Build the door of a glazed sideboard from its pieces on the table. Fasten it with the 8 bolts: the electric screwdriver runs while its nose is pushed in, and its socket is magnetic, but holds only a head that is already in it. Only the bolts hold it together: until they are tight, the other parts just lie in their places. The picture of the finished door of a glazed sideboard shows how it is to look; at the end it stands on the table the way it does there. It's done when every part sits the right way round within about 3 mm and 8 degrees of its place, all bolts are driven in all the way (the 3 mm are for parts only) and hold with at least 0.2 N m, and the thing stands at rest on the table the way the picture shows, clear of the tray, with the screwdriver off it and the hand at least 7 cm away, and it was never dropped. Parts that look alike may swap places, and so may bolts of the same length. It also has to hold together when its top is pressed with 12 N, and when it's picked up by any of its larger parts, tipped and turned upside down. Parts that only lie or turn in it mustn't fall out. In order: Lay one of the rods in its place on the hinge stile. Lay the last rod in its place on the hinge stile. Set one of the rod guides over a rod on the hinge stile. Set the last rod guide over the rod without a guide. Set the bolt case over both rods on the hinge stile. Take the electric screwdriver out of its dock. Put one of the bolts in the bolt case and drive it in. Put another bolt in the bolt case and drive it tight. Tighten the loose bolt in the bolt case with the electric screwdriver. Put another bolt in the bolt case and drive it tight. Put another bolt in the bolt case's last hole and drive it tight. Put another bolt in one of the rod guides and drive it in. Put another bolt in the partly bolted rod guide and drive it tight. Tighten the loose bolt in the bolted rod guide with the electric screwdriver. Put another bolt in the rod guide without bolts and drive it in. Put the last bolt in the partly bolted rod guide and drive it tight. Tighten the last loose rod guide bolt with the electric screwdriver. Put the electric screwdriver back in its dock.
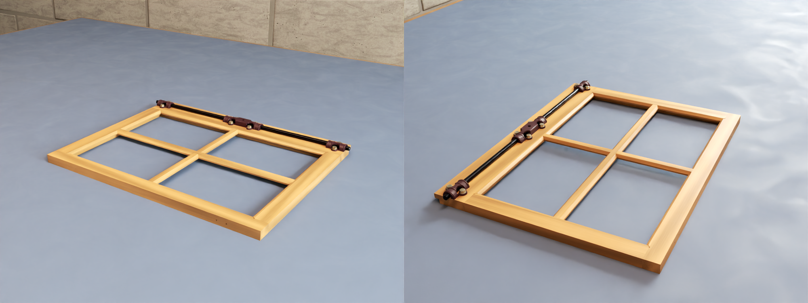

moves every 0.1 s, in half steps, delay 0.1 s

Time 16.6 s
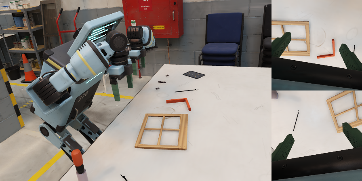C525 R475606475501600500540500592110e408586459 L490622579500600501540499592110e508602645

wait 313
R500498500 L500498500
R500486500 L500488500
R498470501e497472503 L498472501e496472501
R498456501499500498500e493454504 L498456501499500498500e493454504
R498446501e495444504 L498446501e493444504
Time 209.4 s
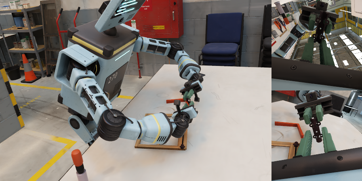C525 R551654528540500592580451465024e461627452 L547646529460500408579450465015e550618649

hold
R501500502
R500500500500500500495
hold
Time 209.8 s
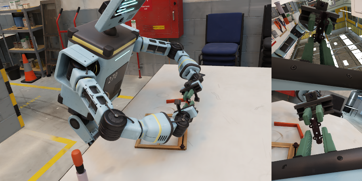C525 R551654529540500592580451465023e462627452 L547646529460500408579450465015e550618649

R500500500500500500495
hold
R500500500500500500495
hold
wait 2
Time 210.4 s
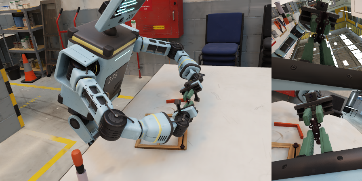C525 R551654529540500592580451465015e462627452 L547646529460500408579450465015e550618649

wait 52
L500500500500500500515
L500500500500500500509
hold
hold
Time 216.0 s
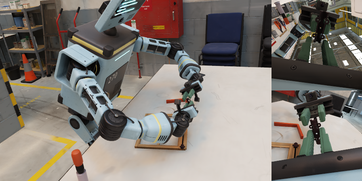C525 R551654529540500592580451465015e462627452 L547646529460500408579450465024e550618649

Re489520507
Re483534513
Re483536515
Re483536515
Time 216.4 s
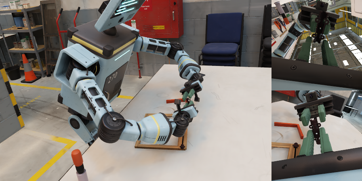C525 R551653529540500592580451465015e459632455 L547646529460500408579450465024e550618649

Re484536517
Re486536518
Re487536520
Re488536524
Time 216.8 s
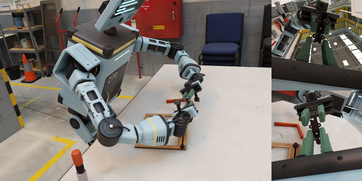C525 R551654529540500592580451465015e456640459 L547647529460500408579450465024e550618649

Re488534526
R498498501498500499500e491524519 L504500507
R498494499493500498500 L509500518
R496486499486500494500 L513500546501502496500
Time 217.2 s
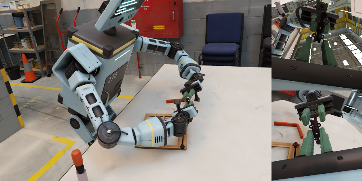C525 R551653529540502592579450466015e454645462 L548646531460500408579450465024e550617650

R493480498476502490500 L514504573503506489500e495470551
R493482496468502490500 L509508593507508479500
R493492496462502492500 L498514604511512472500
R495506495460504497500 L496516607514514469500
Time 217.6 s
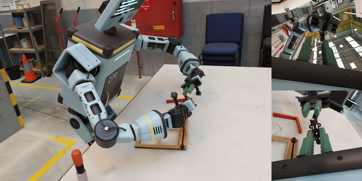C525 R550650528542520589575437478015e453637454 L549648550456511411569441458024e547609664

R493518491459506501500 L500516604518512466500
R493526491457508503500e509446471 L501518603521510465500
R495530491457510508500 L500518606524510468500e468444565
R493528491458512512500 L501516608527508470500
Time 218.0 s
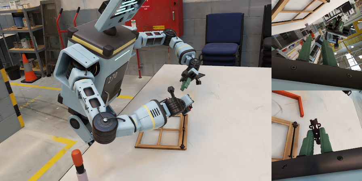C525 R548655527546548575576435495015e456624448 L549652574455536418550434444024e541598679

R492526488457514516500 L501516610531506469500
R492528486458516522500 L503518609533504470500
R491528484459518526500 L506520604536502472500
R489526482460522528500 L503522603538500473500
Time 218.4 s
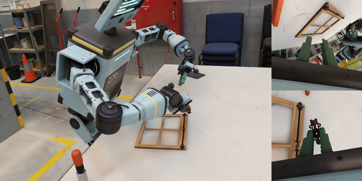C525 R546661524544575550585447504015e463613447 L550656598465564431534440427024e529591694

R489524484461524531500 L501522608540498472500
R488530487464524537500 L500520612541496476500
R486540487467526538500e562478543 L505518615544494478500
R484546488471528539500 L507516616546492479500
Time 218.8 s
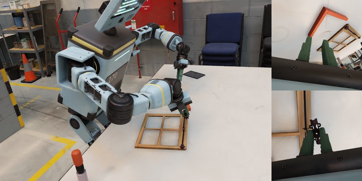C525 R543668521528594520596472499015e475608454 L550660622481587454526459412024e513593705

R485550490477526535500 L509512616547488481500
R486548494482522532500 L507510608543488484500
R489538497487518527500 L506506598542488486500e461514515
R493526498491514519500 L508506581537488490500
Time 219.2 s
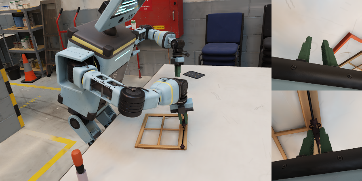C525 R541678519505600502599495484015e484609464 L552663646495598483531486406024e502596710

R495518497494510510500 L509504562529490492500
R497510497497504505500 L505502542519492495500
L501502527512496499500
L500502515508498500500
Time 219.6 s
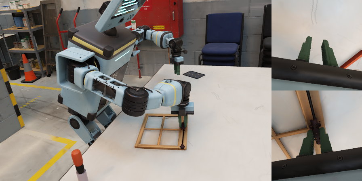C525 R540681518500600499598500480015e486611466 L553663656500600499536499407024e499596711

hold
L500500500
hold
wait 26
R502504499500498500500
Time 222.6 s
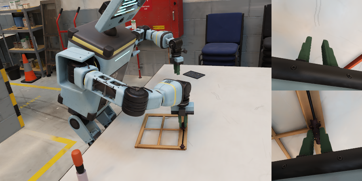C525 R540681518500600500598500480015e486610466 L553663657500600501537501407024e499596711

R502508499500494500500
R502508501500492500500
R502508501
R500508500500498500500
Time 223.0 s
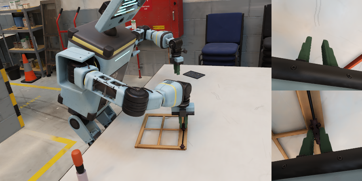C525 R540683519500600500599500484015e486611466 L553663657500600501537501407024e499596711

R498508501
R498506501
R500504500
hold
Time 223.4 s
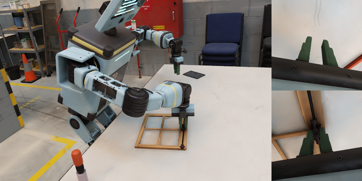C525 R540684519500600500599500484015e486612467 L553663657500600501537501407024e499596711

R499502498
R499504498
R500504500
R498504501
R498504501
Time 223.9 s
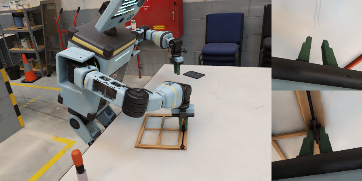C525 R540685519500600500599500484015e486612467 L553663657500600501537501407024e499596711

R500506500
R500506500
R500504500
R500500500
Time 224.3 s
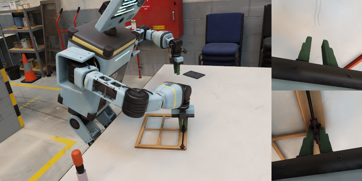C525 R540686519500600500599500484015e486613467 L553663657500600501537501407024e499596711

hold
hold
hold
hold
hold
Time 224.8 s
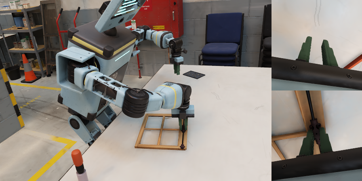C525 R540686519500600500599500484015e486613467 L553663657500600501537501407024e499596711

hold
hold
hold
hold
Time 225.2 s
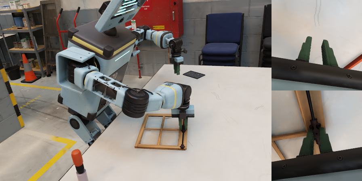C525 R540686519500600500599500484015e486613467 L553663657500600501537501407024e499596711

hold
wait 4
R500498500500504500500
R499498498500508500500
R501498498
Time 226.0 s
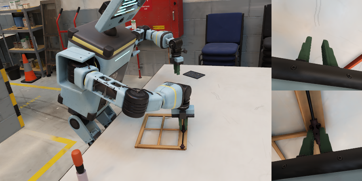C525 R540685519500600500598500482015e486613467 L553663657500600501537501407024e499596711

hold
R500502500
hold
R500502500
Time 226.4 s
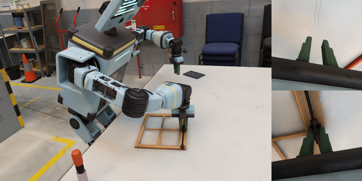C525 R540685518500600500598500481015e485613467 L553663657500600501537501407024e499596711

hold
hold
hold
hold
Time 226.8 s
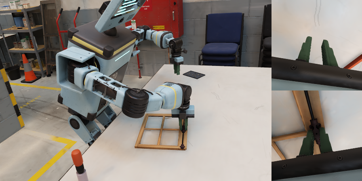C525 R540686518500600500598500481015e486613467 L553663657500600501537501407024e499596711

hold
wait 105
R500500500500502500514
R500500500500502500508
hold
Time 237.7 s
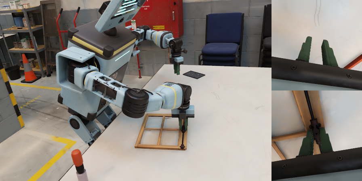C525 R540686518500600500598500480027e486613467 L553663657500600501537501407024e499596711

hold
R500496500
R499484498
R489470491500506500537
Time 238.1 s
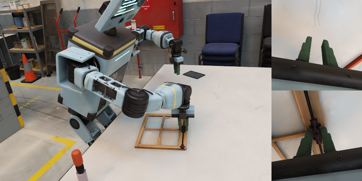C525 R540685518500600500598500480023e485612466 L553663657500600501537501407024e499596711

R464458475500522500500
R444450462500538500500
R433446452500546500500
R429446447500548500500
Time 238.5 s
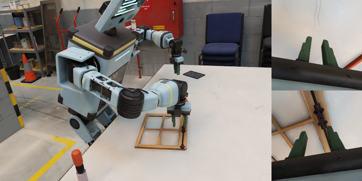C525 R531675512500600500592500461059e476607455 L553663657500600500537501407024e499596711

R433444444500552500500
R435448443501554502500
R434456439501556502500
R431462436501558502500
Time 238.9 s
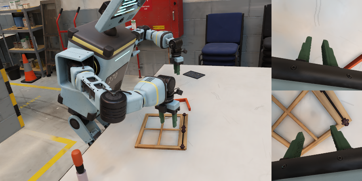C525 R516663499500600500569500428060e460602443 L553663657500600500537501407024e499596711

R431466436500558500500e410474460
R431466436500558500500
R427468431501558502500
R426470427501558502500
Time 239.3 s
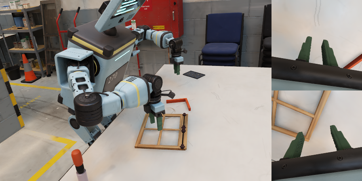C525 R501655485501600500531500405060e438597435 L553663657500600500537501407024e499596711

R429472430501556502500
R430476434501556502500
R430476434498554501500
R425474438498552501500
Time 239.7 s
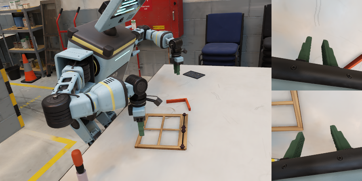C525 R485649469500600501487501401060e413593433 L553663657500600500537501407024e499596711

R421470441500552500500
R420472443501552502500
R421476441501552502500
R423478440500552500500e407496540
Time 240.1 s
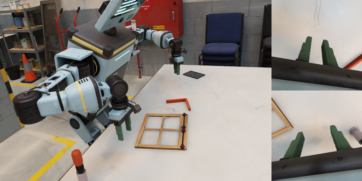C525 R467643456500600500449500414060e389589440 L553663657500600500537501407024e499596711

R424474442500552500500
R421476445501554502500
R414486453501556502500
R412496460499556502500e427500559
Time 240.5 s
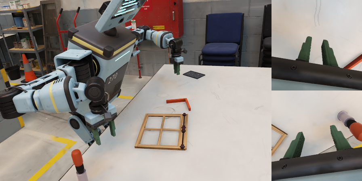C525 R450638443500600501418501442060e370589451 L553663657500600500537501407024e499596711

R415500469498552501500 Le500500500
R424502479500544500500e443500555
R438504484500536500500 Le502492499
R455508487501528502500
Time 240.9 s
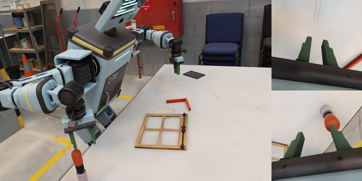C525 R432638437501600501403501476060e357589463 L553663657500600500537500407024e500595711

R471502493501518502500
R486498495498510501500
R495500497
hold
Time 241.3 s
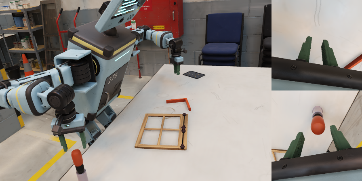C525 R426639436500600500401500489060e355589466 L553663657500600500537501407024e499596711

hold
hold
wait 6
R500508500
R499520502
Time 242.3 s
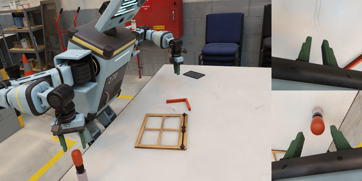C525 R426639436500600500401500488060e355589466 L553663657500600501537501407024e499596711

R496538501
R498556499
R499560498
R500554500
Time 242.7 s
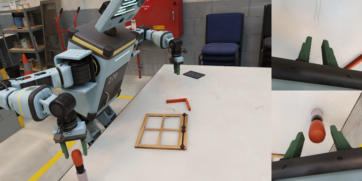C525 R426650436500600500401500488060e355589466 L553663657500600501537501407024e499596711

R500544500e503506497
R500538500
R500528500
R498518501
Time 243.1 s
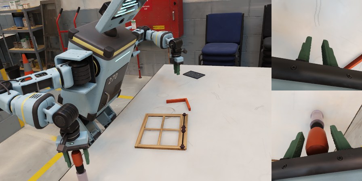C525 R426659436500600500401500488060e356589466 L553663657500600500537501407024e499597711

hold
R500502500
R500500500500500500460
R500500500500500500460
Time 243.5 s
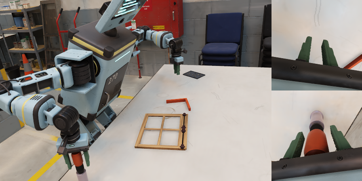C525 R426660436500600500401500488051e356589466 L553663657500600500537501407024e499597711

R500500500500500500460
R500500500500500500462
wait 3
R500494500
R502488499
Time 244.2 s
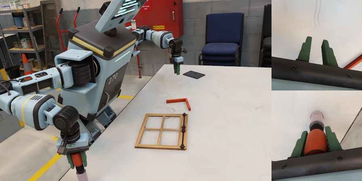C525 R426660436500600500401500488038e356589466 L553663657500600501537501407024e499597711

R502472499
R499456498e495502504
R500444500 Le500494500
R501438502
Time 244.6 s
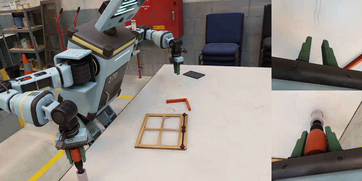C525 R426651435500600500401500488038e355589466 L553663657500600500537500407024e500595711

R501436504
R503434503
R501448502
R498460499
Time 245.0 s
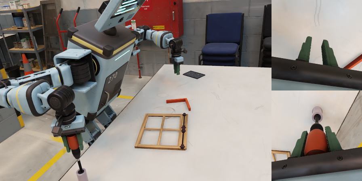C525 R426638436500600500401500488038e355588467 L553663657500600501537501407024e499596711

R498474499e501506498
R500484500
hold
hold
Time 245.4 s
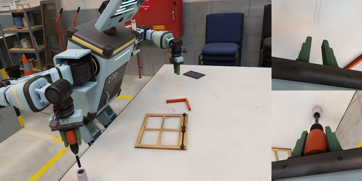C525 R426634436500600500401500488038e355589466 L553663657500600501537501407024e499596711

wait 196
L500500500500500500485
R506498500500502500500 L504502505500504500500
R519500503 L508506512500512500500
R541500507500502500500 L517510524499526502500
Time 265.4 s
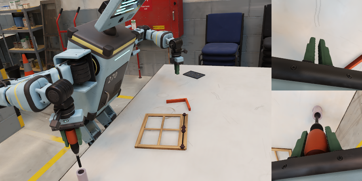C525 R428634436500600500401500489038e356589465 L553664658500600501533501406008e499596711

R566500513500504500500 L531514537499542502500
R583502523500506500500 L540518547501552502500
R591504531500506500500e571506435 L542522555501558504500
R592504541500506500500 L543522557501562504500
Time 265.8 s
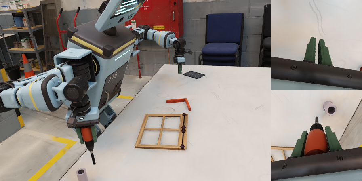C525 R445635441500600500400500493038e369588452 L561668668497600501496501400008e501595710

R589502552500506500500 L541524557501564502500
R587502559500506500500 L543522559501562502500
R585504562502506499500 L543518559501562504500
R583506562501506498500 L545514556503564503500
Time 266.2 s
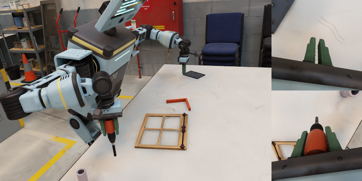C525 R464636454499600501400499498038e389589440 L571673681495600503450500413008e506594708

R582508565499506498500 L547512558502564501500
R581508569500506500500 L546514556502562501500
R580506571500506500500e619508480 L544514554502562501500
R574504573500506500500 L539520550502558501500
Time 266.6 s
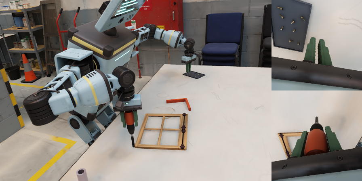C525 R482638469499600500400499503038e414592433 L581676693495600507416499446008e513593705

R569500577502506499500 L536528546504552501500
R567502577502506499500e612504509 L530532542504544499500
R569502577499506498500 L528528534502536499500
R571502578499508498500 L521522525502526499500
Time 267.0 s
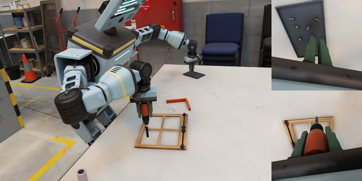C525 R498639486500600500400500507038e440593435 L588682702497599510402499478008e520594701

R573502577500508500500 L514516515502516499500
R573502575500506500500e607498541 L506508507500508500500
R573504575502506499500 Le502500499
R572506572501506498500
